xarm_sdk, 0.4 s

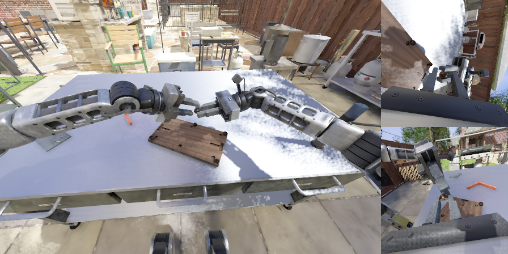R 474 -51 172, -12 98 -17, 99 13 8, 19. L 474 -25 188, 40 -79 -46, 0 -51 86, 33. Base. Head -2 45. Camera 121 -3 450, 71 -3 -71, -4 -100 0
right.set_servo_cartesian([474.1, -50.6, 171.8, 156.0, -79.0, 121.2])
right.set_gripper_position(147)
left.set_servo_cartesian([474.4, -24.8, 187.6, 118.3, -11.7, 20.8])
left.set_gripper_position(253)
base.move(0.0, 0.0, 0.0)
head.move(-2.4, 44.9)

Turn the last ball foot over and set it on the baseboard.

right.set_servo_cartesian([473.9, -50.5, 171.1, 156.2, -79.0, 121.0])
right.set_gripper_position(109)
left.set_servo_cartesian([475.2, -30.8, 183.6, 118.3, -11.6, 20.7])
